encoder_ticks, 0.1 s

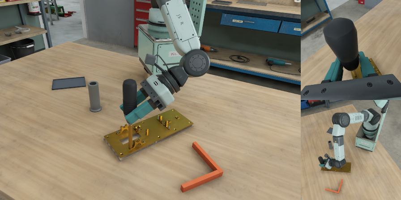R joints -57 62 30 97 -103 75 -34, 290 475 151, 84 5 -54, 7 -100 1, 41. Camera 400 960 506, -28 -80 -53, -95 31 4
1397,2755,2386,3147,881,2901,1656,41

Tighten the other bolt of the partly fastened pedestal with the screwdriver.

1396,2759,2384,3146,879,2901,1659,1
